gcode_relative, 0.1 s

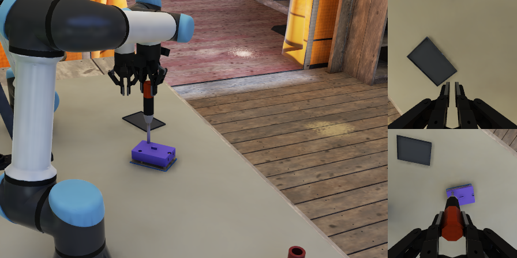R 402 61 249, 0 0 -100, 51 -86 0, 32. L 412 343 130, 1 -1 -100, -94 34 -1, 10. Camera -117 -1371 876, 39 80 -45, 91 -41 4

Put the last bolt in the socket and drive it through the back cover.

T1 G91 G1 X0.2 Y0.2 Z-0.5 A0.0 B0.0 C0.0 S22.7
T2 G91 G1 X0.0 Y0.0 Z0.0 A0.0 B0.0 C0.0 S10.6
